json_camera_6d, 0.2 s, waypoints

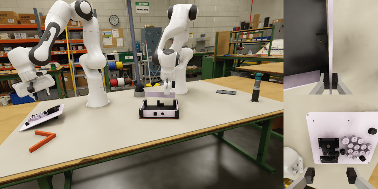R -601 8 945, 30 88 36, -89 40 -22, 56. L 169 -12 1067, 3 86 50, 16 -50 85, 3. Camera 1172, -5 -96 -29
{"right": {"position": [-0.601, 0.008, 0.945], "rotation": [0.337, 0.256, -0.906, -0.892, 0.395, -0.220], "gripper": 0.056}, "left": {"position": [0.169, -0.012, 1.067], "rotation": [-0.987, -0.049, 0.154, 0.158, -0.500, 0.851], "gripper": 0.003}}

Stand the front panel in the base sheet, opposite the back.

{"right": {"position": [-0.601, 0.008, 0.945], "rotation": [0.337, 0.256, -0.906, -0.892, 0.395, -0.220], "gripper": 0.056}, "left": {"position": [0.169, -0.010, 1.068], "rotation": [-0.987, -0.050, 0.154, 0.158, -0.500, 0.851], "gripper": 0.000}}
